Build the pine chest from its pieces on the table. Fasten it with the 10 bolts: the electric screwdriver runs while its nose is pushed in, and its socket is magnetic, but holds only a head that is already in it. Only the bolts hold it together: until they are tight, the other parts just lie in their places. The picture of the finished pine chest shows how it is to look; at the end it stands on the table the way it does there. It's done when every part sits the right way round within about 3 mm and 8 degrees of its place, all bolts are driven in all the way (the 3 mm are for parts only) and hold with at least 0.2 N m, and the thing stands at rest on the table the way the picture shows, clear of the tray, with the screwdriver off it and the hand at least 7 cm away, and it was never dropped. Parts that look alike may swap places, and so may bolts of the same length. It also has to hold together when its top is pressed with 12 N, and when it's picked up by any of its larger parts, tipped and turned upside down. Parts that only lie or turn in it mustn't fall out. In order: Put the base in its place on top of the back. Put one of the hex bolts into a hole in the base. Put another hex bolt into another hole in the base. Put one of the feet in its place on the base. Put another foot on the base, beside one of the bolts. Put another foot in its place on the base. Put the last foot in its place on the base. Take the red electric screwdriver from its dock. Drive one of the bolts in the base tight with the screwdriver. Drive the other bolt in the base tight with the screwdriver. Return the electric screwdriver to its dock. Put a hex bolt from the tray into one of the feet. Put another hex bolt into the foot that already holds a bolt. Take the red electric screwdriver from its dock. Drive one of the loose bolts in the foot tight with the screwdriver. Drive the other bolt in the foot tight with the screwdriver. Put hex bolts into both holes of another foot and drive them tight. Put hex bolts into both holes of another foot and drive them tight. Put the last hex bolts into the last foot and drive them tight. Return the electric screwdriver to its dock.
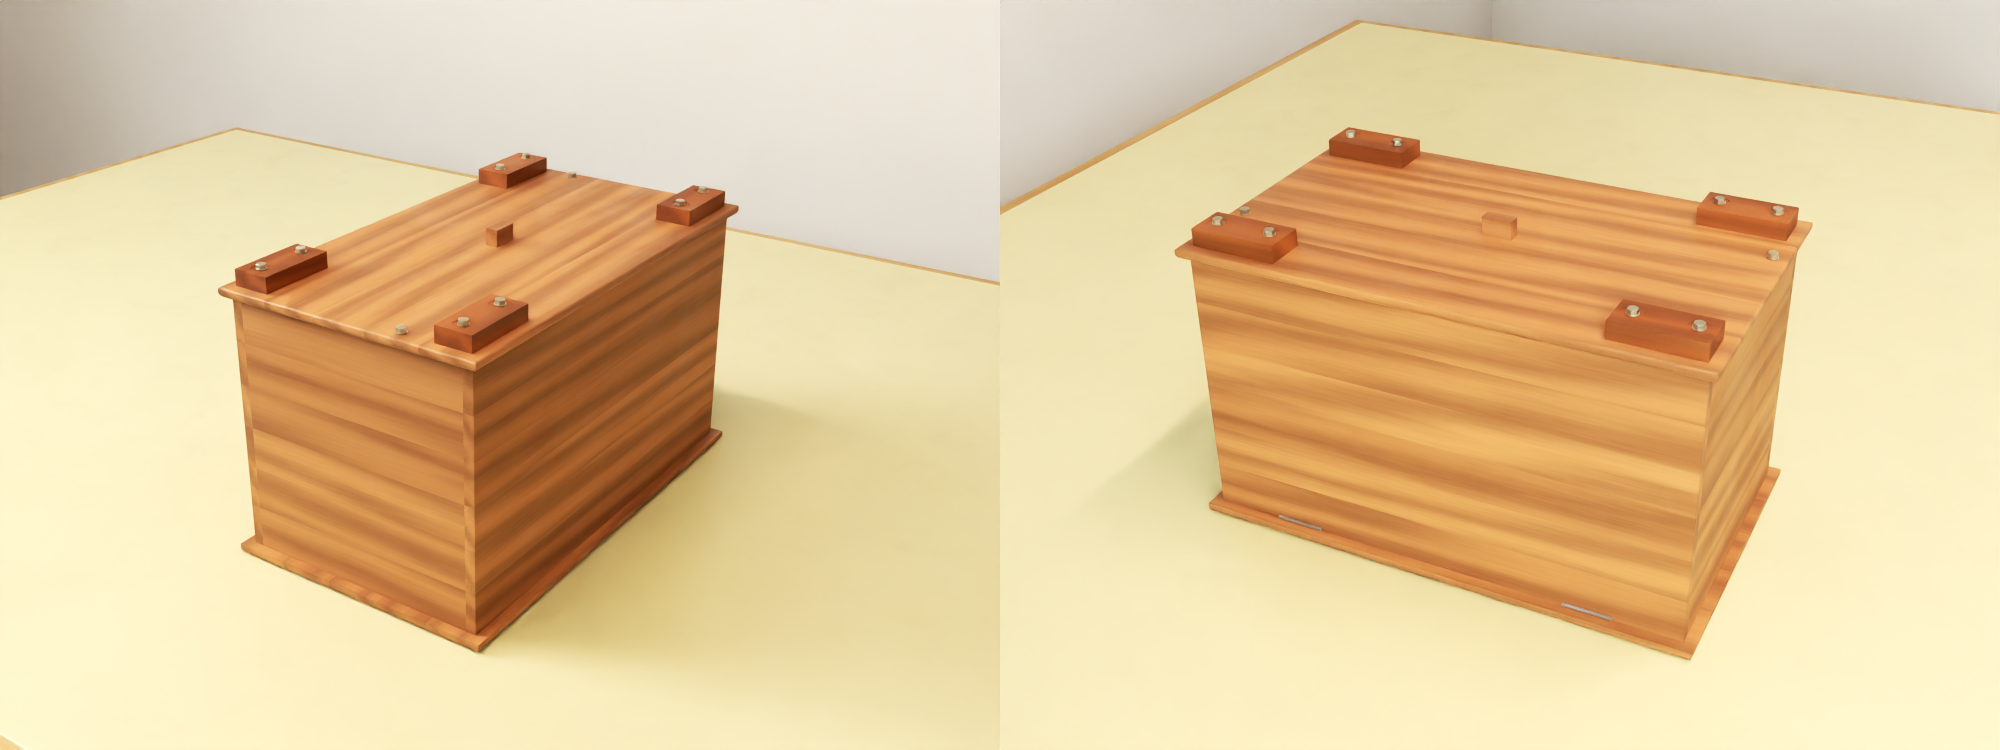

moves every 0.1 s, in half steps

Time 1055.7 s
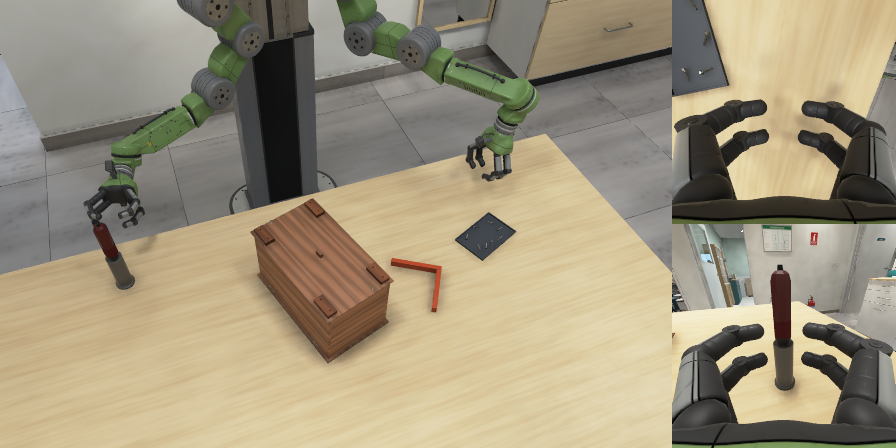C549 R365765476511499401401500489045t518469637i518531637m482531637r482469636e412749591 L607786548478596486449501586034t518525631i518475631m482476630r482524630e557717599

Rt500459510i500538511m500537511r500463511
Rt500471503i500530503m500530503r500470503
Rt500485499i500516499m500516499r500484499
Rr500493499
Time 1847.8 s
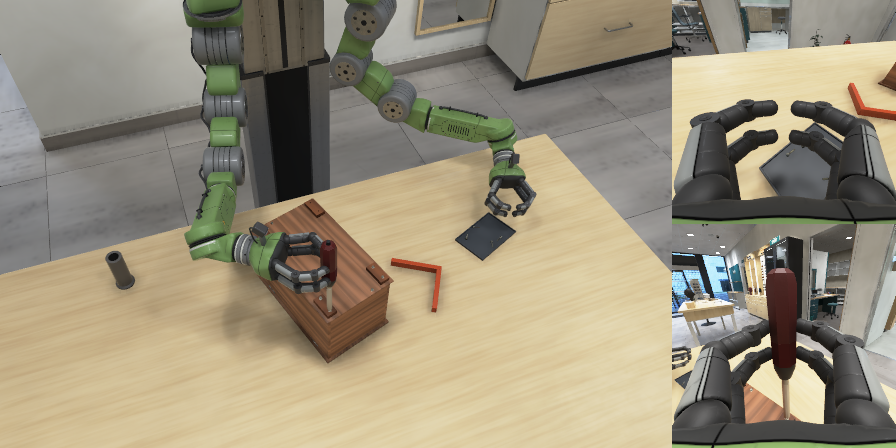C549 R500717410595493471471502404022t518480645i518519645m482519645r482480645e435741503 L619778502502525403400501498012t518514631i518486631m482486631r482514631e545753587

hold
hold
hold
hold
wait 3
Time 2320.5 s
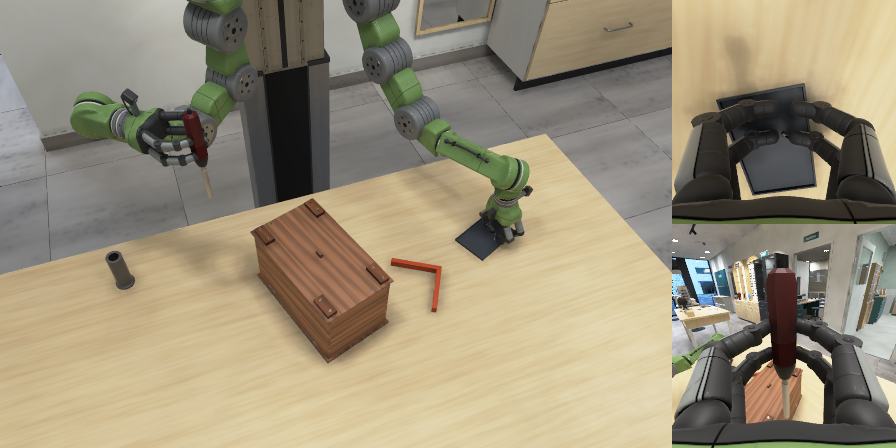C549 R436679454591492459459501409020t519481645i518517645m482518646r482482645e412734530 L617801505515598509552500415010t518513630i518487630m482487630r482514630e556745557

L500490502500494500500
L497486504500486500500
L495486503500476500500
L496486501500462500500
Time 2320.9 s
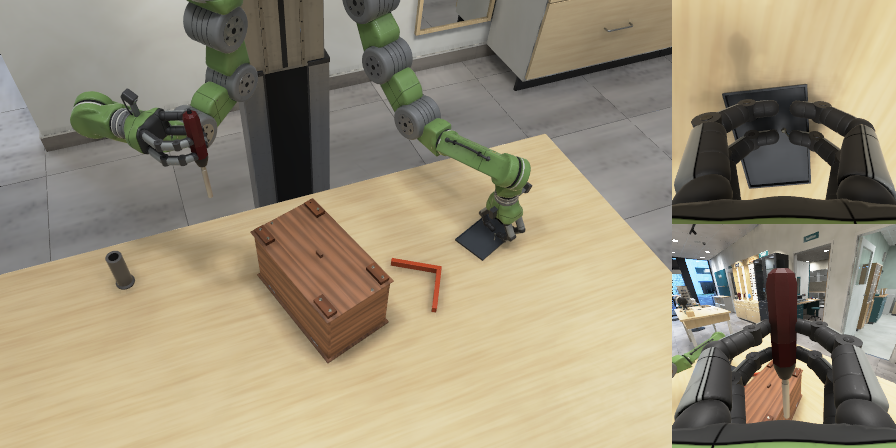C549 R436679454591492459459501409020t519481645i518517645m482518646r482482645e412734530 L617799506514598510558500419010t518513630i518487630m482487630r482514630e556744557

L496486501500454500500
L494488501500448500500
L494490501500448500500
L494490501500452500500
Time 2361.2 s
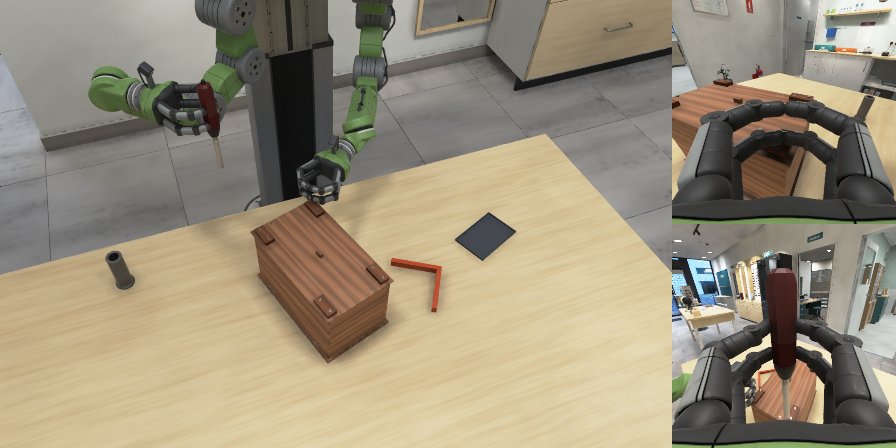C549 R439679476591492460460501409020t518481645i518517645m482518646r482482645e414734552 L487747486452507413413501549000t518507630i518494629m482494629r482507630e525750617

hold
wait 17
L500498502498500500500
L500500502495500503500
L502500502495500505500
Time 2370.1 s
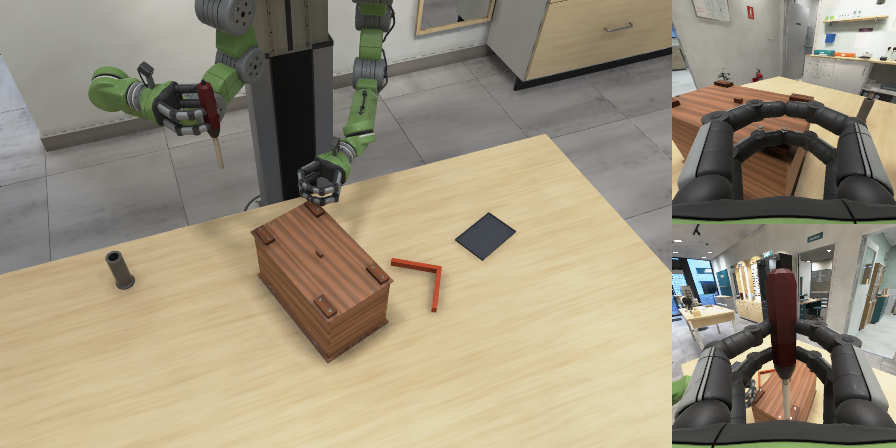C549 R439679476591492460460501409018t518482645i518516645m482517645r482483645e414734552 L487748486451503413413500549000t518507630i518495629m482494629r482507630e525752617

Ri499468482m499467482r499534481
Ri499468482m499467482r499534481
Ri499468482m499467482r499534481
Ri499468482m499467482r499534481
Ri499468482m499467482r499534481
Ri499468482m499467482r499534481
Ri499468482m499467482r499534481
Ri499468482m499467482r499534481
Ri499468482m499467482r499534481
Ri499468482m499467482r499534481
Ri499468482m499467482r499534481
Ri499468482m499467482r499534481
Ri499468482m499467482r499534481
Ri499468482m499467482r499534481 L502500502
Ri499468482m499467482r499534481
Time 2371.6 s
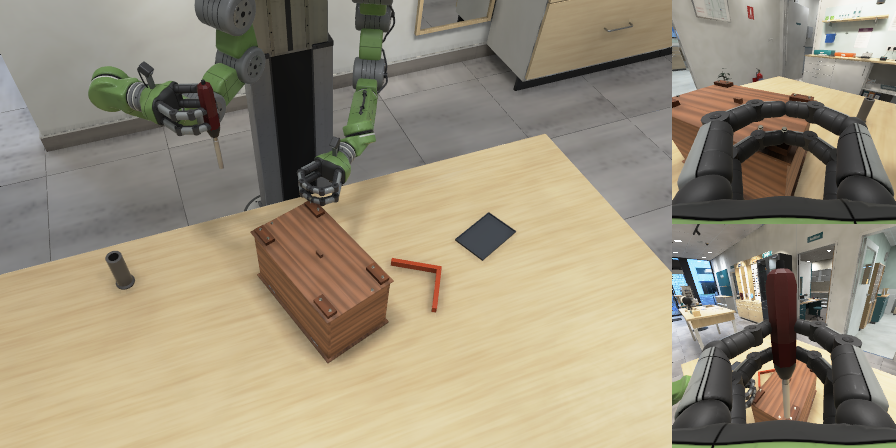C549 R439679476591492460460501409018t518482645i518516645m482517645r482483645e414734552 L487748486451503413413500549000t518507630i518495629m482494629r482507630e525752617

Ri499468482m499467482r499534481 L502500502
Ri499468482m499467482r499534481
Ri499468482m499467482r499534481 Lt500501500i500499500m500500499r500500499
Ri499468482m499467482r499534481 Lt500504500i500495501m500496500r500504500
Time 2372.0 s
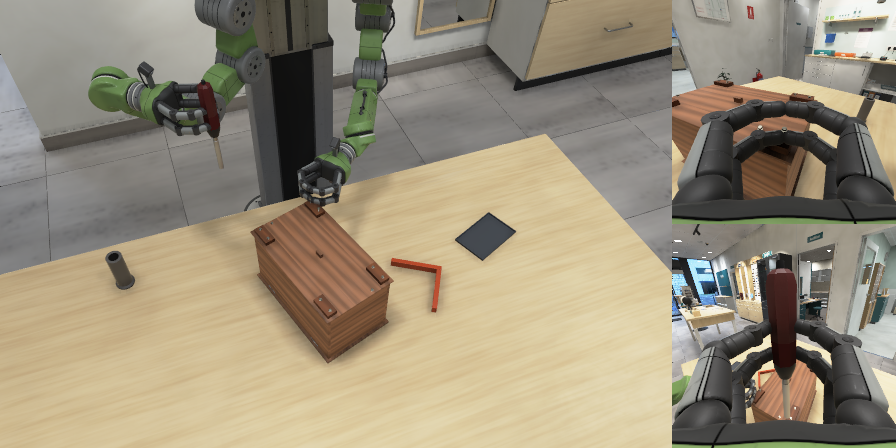C549 R439679476591492460460501409018t518482645i518516645m482517645r482483645e414734552 L487749486451503413413500549000t518507630i518495629m482494629r482507630e525752617

Ri499468482m499467482r499534481 Lt500507501i500492502m500492501r500507501
Ri499468482m499467482r499534481
Ri499468482m499467482r499534481
Ri499468482m499467482r499534481 Li500498500
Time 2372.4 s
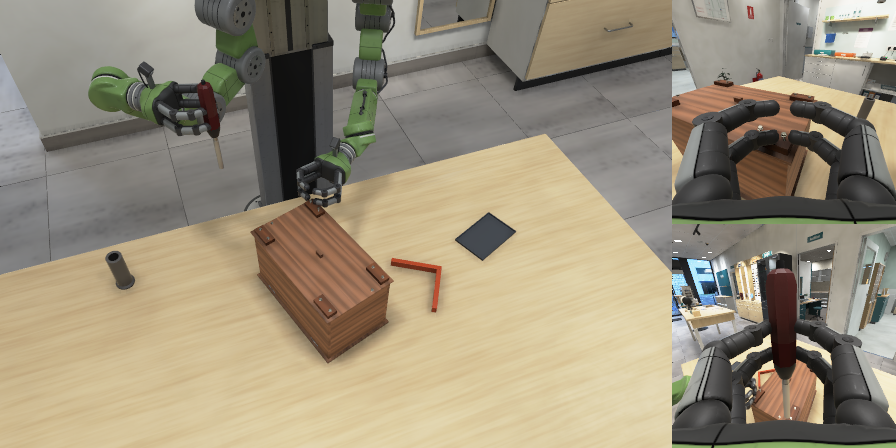C549 R439679476591492460460501409018t518482645i518516645m482517645r482483645e414734552 L487749486451503413413500549010t518513630i518487631m482487630r482513630e525752617

Ri499468482m499467482r499534481
Ri499468482m499467482r499534481
Ri499468482m499467482r499534481 L501496504
Ri499468482m499467482r499534481 L501492504
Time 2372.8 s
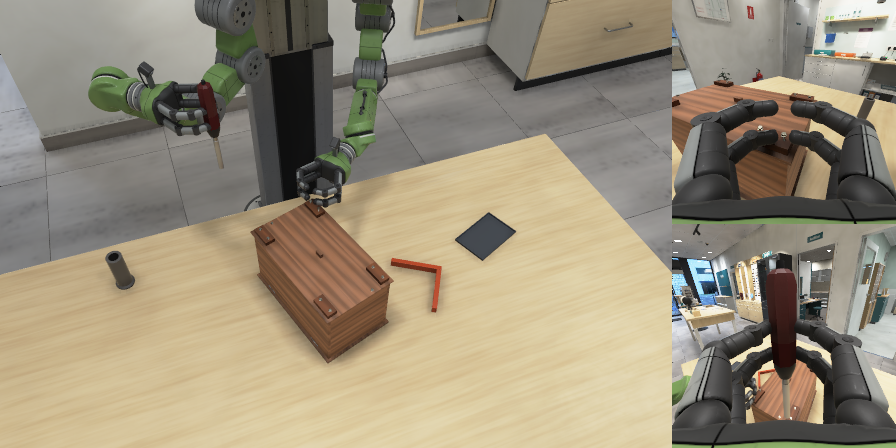C549 R439679476591492460460501409018t518482645i518516645m482517645r482483645e414734552 L487748486451503413413500549012t518514631i518486630m482486630r482514630e525752617

Ri499468482m499467482r499534481
Ri499468483m499467482r499534482 L500496502
Ri499468483m499467482r499534482
Ri499468482m499467482r499534481
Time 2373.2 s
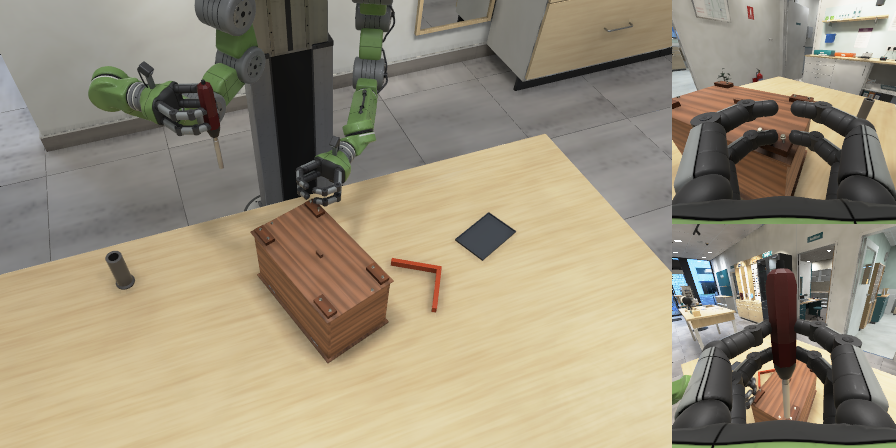C549 R439679476591492460460501409018t518482645i518516645m482517645r482483645e414734552 L487748486451503413413500549012t518514631i518486630m482486630r482514630e525752617

Ri499468482m499467482r499534481 Le500510498
Ri499468483m499467482r499534482
Ri499468483m499467482r499534482
Ri499468483m499467482r499534482
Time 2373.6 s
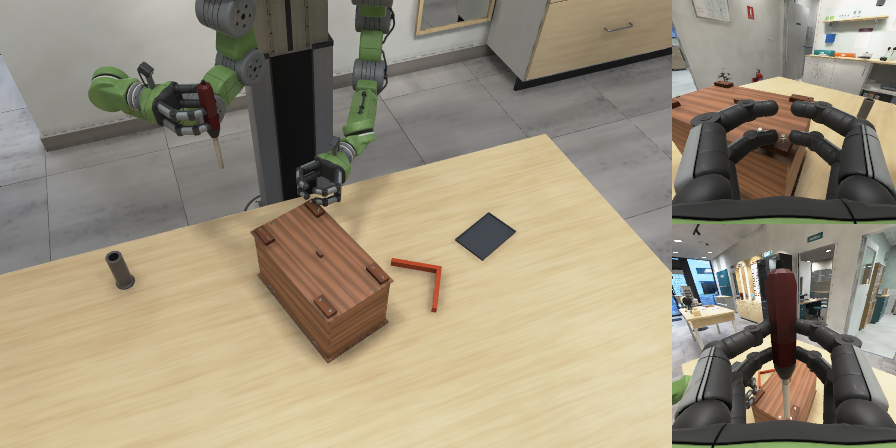C549 R439679476591492460460501409018t518482645i518516645m482517645r482483645e414734551 L487748486451503413413500549012t518514631i518486630m482486630r482514630e525753617

Ri499467482m499467481r499534481
Ri499467482m499467481r499534481
Ri499468482m499467482r499534481
Ri499468482m499467482r499534481
Ri499468482m499467482r499534481
Ri499468482m499467482r499534481
Ri499468482m499467482r499534481
Ri499468482m499467482r499534481
Ri499468482m499467482r499534481
Ri499468482m499467482r499534481
Ri499468482m499467482r499534481
Ri499468482m499467482r499534481
Ri499468482m499467482r499534481
Ri499468482m499467482r499534481
Ri499468482m499467482r499534481
Ri499468482m499467482r499534481
Ri499468482m499467482r499534481
Ri499468482m499467482r499534481
Ri499468482m499467482r499534481
Ri499468482m499467482r499534481
Ri499468482m499467482r499534481
Ri499468482m499467482r499534481
Ri499468482m499467482r499534481
Ri499468482m499467482r499534481
Ri499468482m499467482r499534481
Ri499468482m499467482r499534481
Ri499468482m499467482r499534481
Ri499468482m499467482r499534481
Ri499468482m499467482r499534481
Ri499468482m499467482r499534481
Ri499468482m499467482r499534481
Ri499468482m499467482r499534481
Ri499468482m499467482r499534481
Ri499468482m499467482r499534481
Ri499468482m499467482r499534481
Ri499468482m499467482r499534481
Ri499468482m499467482r499534481
Ri499468482m499467482r499534481
Ri499468482m499467482r499534481
Ri499468482m499467482r499534481
Ri499468482m499467482r499534481
Ri499468482m499467482r499534481
Ri499468482m499467482r499534481
Ri499468482m499467482r499534481
Ri499468482m499467482r499534481
Ri499468482m499467482r499534481
Ri499468482m499467482r499534481
Ri499468482m499467482r499534481
Ri499468482m499467482r499534481
Ri499468482m499467482r499534481
Ri499468482m499467482r499534481
Ri499468482m499467482r499534481
Ri499468482m499467482r499534481
Ri499468482m499467482r499534481
Ri499468482m499467482r499534481
Ri499468482m499467482r499534481
Ri499468482m499467482r499534481
Ri499468482m499467482r499534481
Ri499468482m499467482r499534481
Ri499468482m499467482r499534481
Ri499468482m499467482r499534481
Ri499468482m499467482r499534481
Ri499468482m499467482r499534481
Ri499468482m499467482r499534481
Ri499468482m499467482r499534481
Ri499468482m499467482r499534481
Ri499468482m499467482r499534481
Ri499468482m499467482r499534481
Ri499468482m499467482r499534481
Ri499468482m499467482r499533481
Ri499468482m499467482r499533481
Ri499468482m499467482r499534481
Ri499468483m499467482r499533482
Ri499468483m499467482r499533482
Ri499468482m499467482r499533481
Ri499468482m499467482r499533481
Ri499468482m499467482r499533482
Ri499468482m499467482r499533482
Ri499468483m499467482r499533482
Ri499468483m499467482r499533482
Ri499468482m499467482r499533482
Ri498468482m498467482r499533482
Ri498468482m498467482r499533482
Ri498468483m498467482r499533482
Ri498468483m498467482r499533482
Ri498468482m498467482r498533482
Ri498468482m498467482r498533482
Ri498468482m498467482r498533482
Ri498468482m498467482r498533482
Ri498468482m498467482r498533482
Ri498468482m498467482r498533482
Ri498468482m498467482r498533482
Ri498468482m498467482r498533482
Ri498468482m498467482r498533482
Ri498468482m498467482r498533482
Ri498468482m498467482r498533482
Ri498468482m498467482r498533482
Ri498468482m498467482r498533482
Rt501522489i498468482m498467482r498533482
Ri498468482m498467482r498533482
Ri498468482m498467482r498533482
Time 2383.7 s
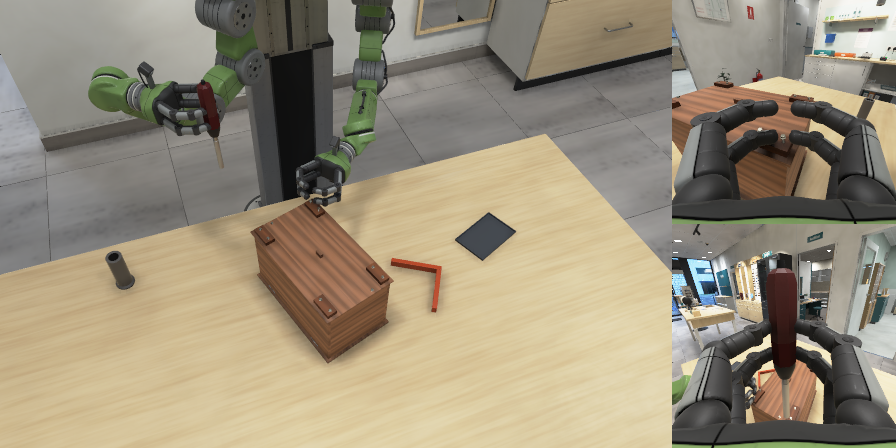C549 R439679476591492460460501409018t519483645i518516645m482517645r482483645e414734551 L487748486451503413413500549012t518514631i518486630m482486630r482514630e525753617

Ri498467482m498467482r498533482
Ri498467482m498467482r498533482
Ri498467482m498467482r498534482
Ri498467482m498467482r498534482
Ri498467482m498467482r499533482
Ri499467482m499467482r499533482
Ri499467482m499467482r499533482
Ri499467482m499467482r499534482
Ri499467482m499467482r499534482
Ri499467482m499467482r499533482
Ri499467482m499467482r499533482
Ri499467482m499467482r499534482
Ri499467482m499467482r499534482
Ri499467482m499467482r499533482
Ri499467482m499467482r499533482
Ri499467482m499467482r499534482
Ri499467482m499467482r499534482
Ri499467482m499467482r499533482
Rt500522489i499467482m499467482r499533481
Ri499467482m499467482r499534482
Ri499467482m499467482r499533482
Ri499467482m499467482r499533482
Ri499467482m499467482r499533482
Ri499467482m499467482r499533482
Ri499467482m499467482r499533482
Ri499467482m499467482r499533482
Ri499467482m499467482r499533482
Ri499467482m499467482r499533482
Ri499467482m499467482r499533482
Ri499467482m499467482r499533482
Ri499467482m499467482r499533482
Ri499467482m499467482r499533482
Ri499467482m499467482r499533482
Ri499467482m499467482r499533482
Ri499467482m499467482r499533482
Ri499467482m499467482
Ri499467482m499467482
Ri499467482m499467482
Ri499467482m499467482
hold
hold
hold
hold
hold
hold
hold
hold
Rt499522490
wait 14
Rm499467482r499533482
Rt501522489m499467482r499533482
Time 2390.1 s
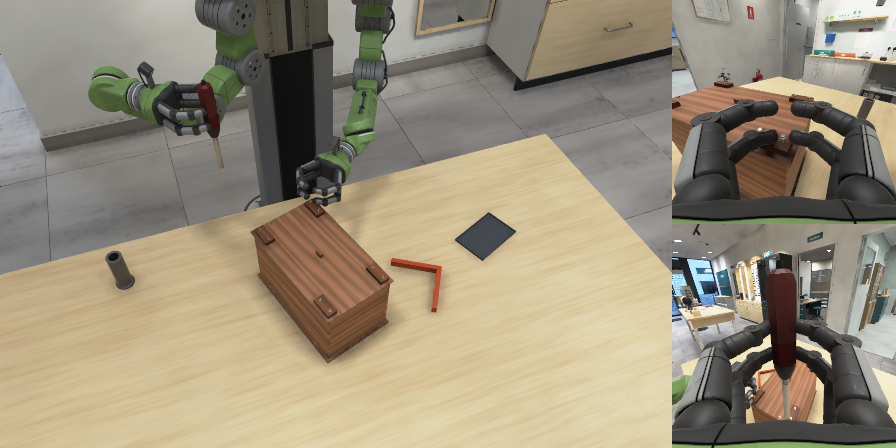C549 R439679476591492460460501409018t518482645i518516645m482517645r482483645e414734551 L487748486451503413413500549012t518514631i518486630m482486630r482514630e525753617

Rm499467482r499533482
Ri499467482m499467482r499533482
Ri499467482m499467482r499533482
Ri499467482m499467482r499533482
Ri499467482m499467482r499533482
Ri499467482m499467482
Rm499467482
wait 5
R508500503500496500500 L503494505
R515504505500492500500 L509488506500498500500
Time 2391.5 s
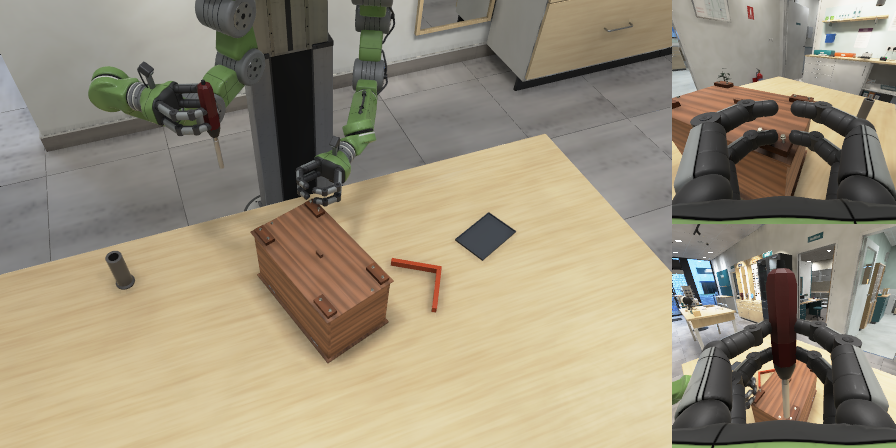C549 R439679476591492460460501408018t519483645i518516645m482517645r482483645e414734551 L487747486451503413413500549012t518514631i518486630m482486630r482514630e525753617

R532514505500484500500 L524482504500494500500
R550524506500474500500 L542480501502490498500
R570536505500468500500 L566488495504486499500
R582542505500466500500 L587498488504480499500
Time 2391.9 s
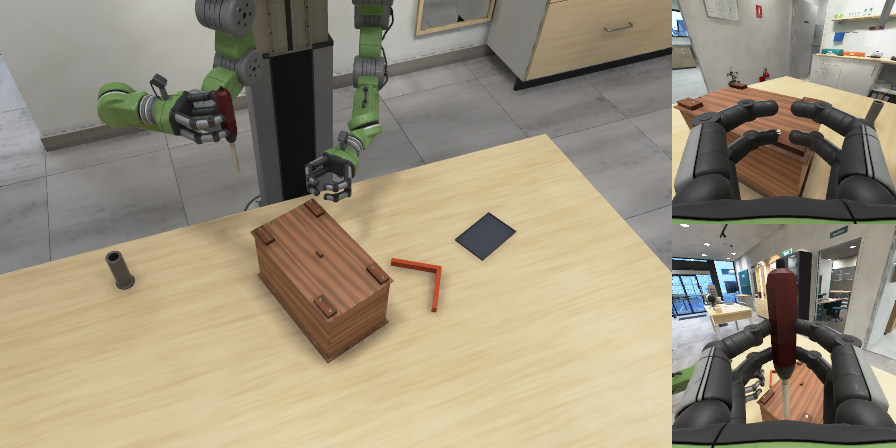C549 R449685477597492476476501403018t519483645i518516645m482517645r482483645e417735548 L496744486457505410410500543012t518514631i518486630m482486630r482514630e525751618

R590546507500466500500 L600508486504480499500
R592548507500468502500 L604510485504480499500
R592548507500470500500 L606514487502480498500
R590548505500470500500 L605516489502482498500
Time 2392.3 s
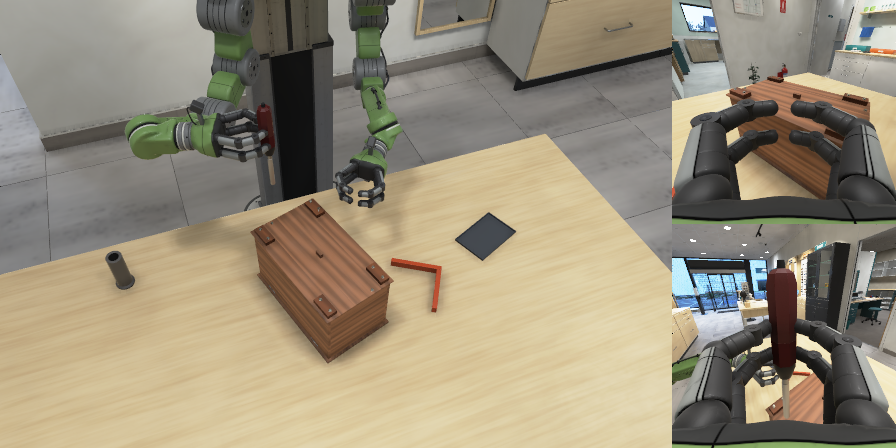C549 R465694478600492496497501400018t519483645i518516645m482517645r482483645e423737544 L514746482468508405405500532012t518514631i518486630m482486630r482514630e525751617

R588552506500468500500 L605520493504484499500
R586556506498466502500 L606522495504484499500
R574554506500468502500 L606522499504484499500
R560546506500474500500 L605524501504484499500
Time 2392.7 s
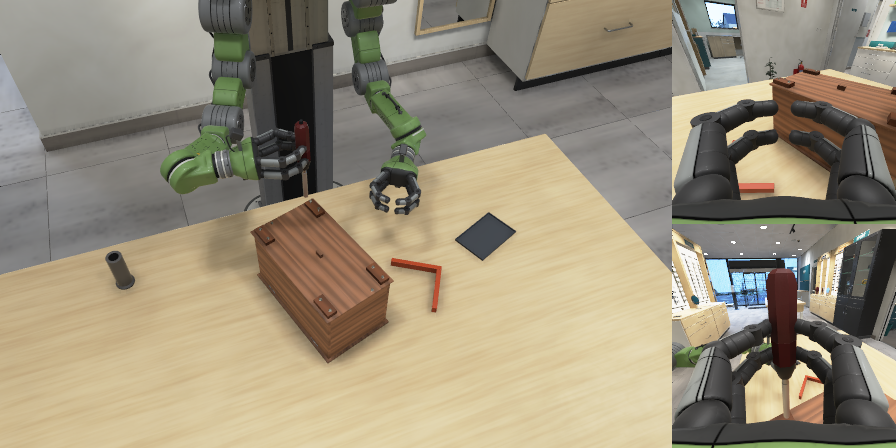C549 R484705479598492520520501402018t519483645i518516645m482517645r482483645e430738538 L537751480479510403402500521012t518514631i518486630m482486630r482514630e526753613

R540532504500480500500 L603524503504484499500
R521518506500488500500 L603524505504484499500
R508506503 L598524508504484499500
R501502504500498502500 L597524512504484499500
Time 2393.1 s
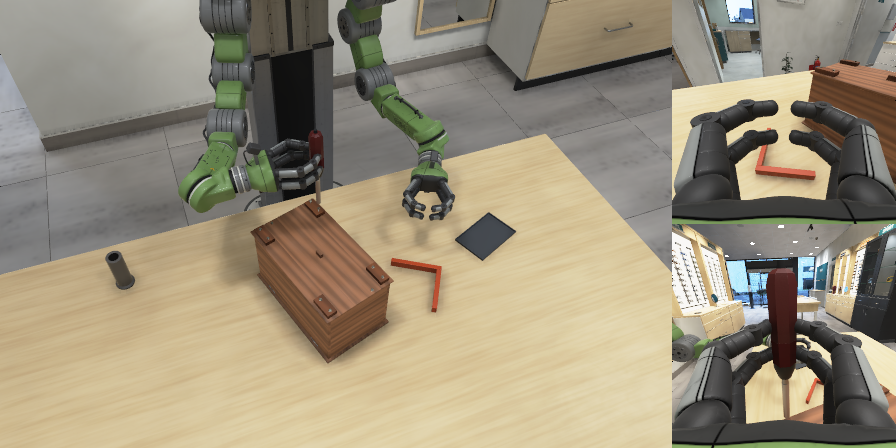C549 R491712480594491532533501405018t519483645i518516645m482517645r482483645e433737535 L559756480490514401401500511012t518514631i518486630m482486630r482514630e529753609

R499498504 L599524516504484501500
L598526520504484501500
Rt499522490 L599530524504484499500
L601530529504484499500
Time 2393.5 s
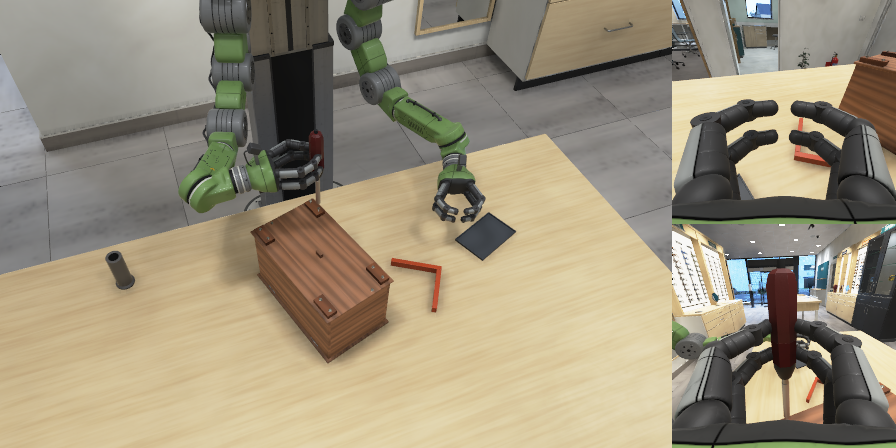C549 R491712480594492533533502406018t519483645i518516645m482517645r482483645e433737534 L582763484501517401400500499012t518514631i518486630m482486630r482514630e534754606

L598528532504484501500
L593530536504484501500
L591530539504482499500
L593528541504480499500
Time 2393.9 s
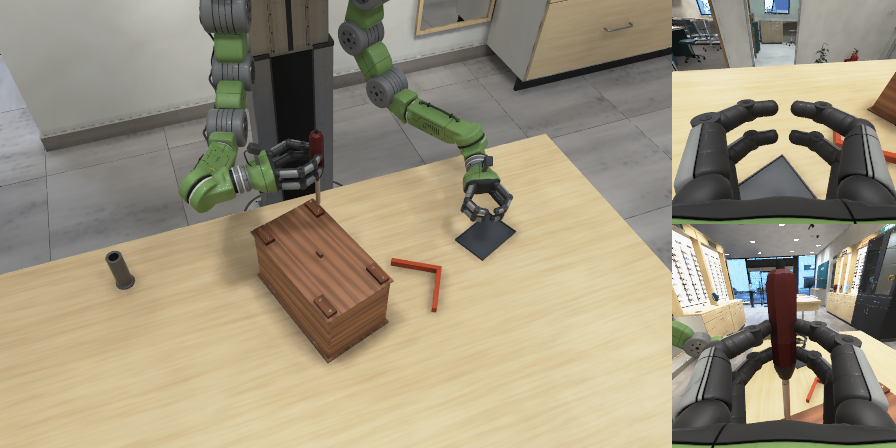C549 R491712480594492533533501406018t518482645i518516645m482517645r482483645e433737534 L600769489510519402401500489012t518514631i518486630m482486630r482514630e539754604

L590528547506480501500
L589526551506478501500
L581524550506478501500
L570520544506478501500
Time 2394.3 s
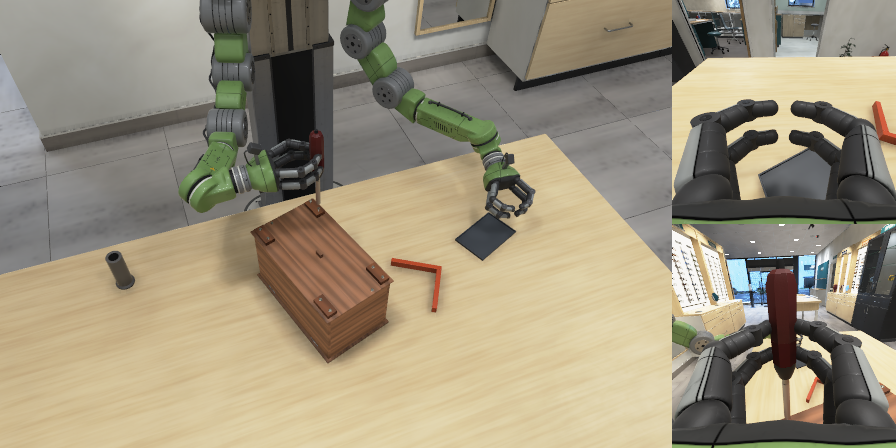C549 R491712480594492533533501406018t518482645i518516645m482517645r482483645e433737534 L620775499524522406403501475012t518514631i518486630m482486630r482514630e543754603

L551514533504482501500
L533512522502486500500
L514506510502492500500
hold
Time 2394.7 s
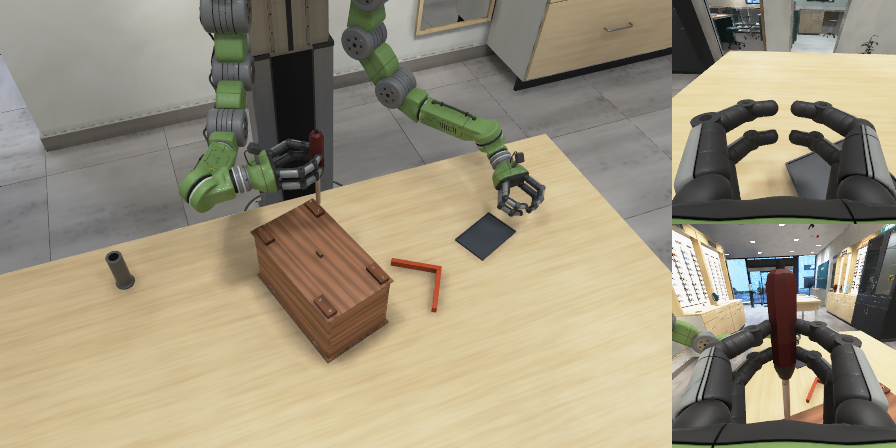C549 R491712480594492533533501406018t518482645i518516645m482517645r482483645e433737534 L630778505535525410407501464012t518514631i518486630m482486630r482514630e545754604

hold
Rt501522489
hold
hold
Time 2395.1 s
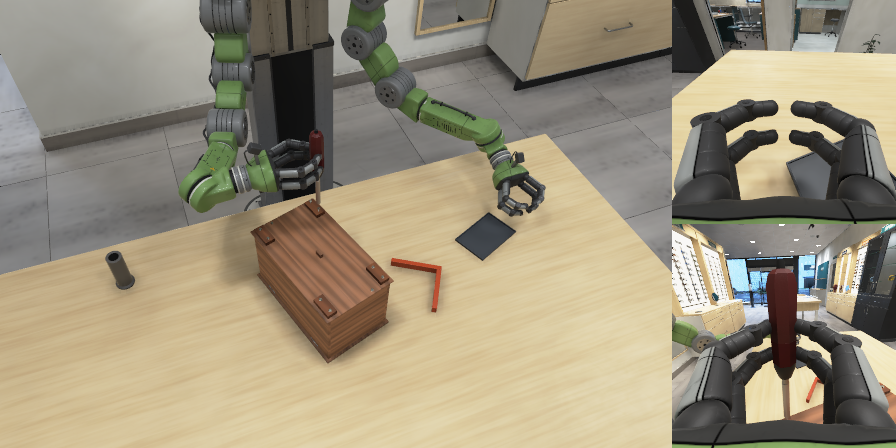C549 R491712480594492533533501406018t519482645i518516645m482517645r482483645e433737534 L630778505535525410407501464012t518514631i518486630m482486630r482514630e545754604

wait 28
Rt499522490
hold
hold
hold
hold
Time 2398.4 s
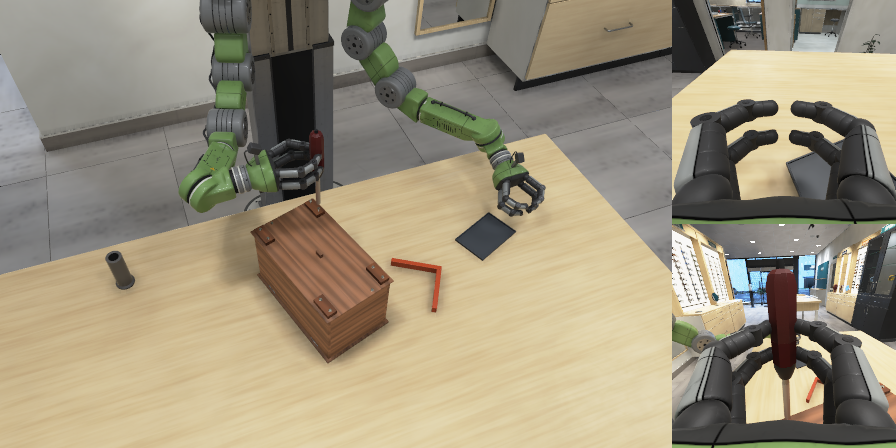C549 R491712480594492533533501406018t518482645i518516645m482517645r482483645e433737534 L630778505535525410407501464012t518514631i518486630m482486630r482514630e545754604

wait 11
Rt501522489
hold
hold
hold
hold
hold
R500500502
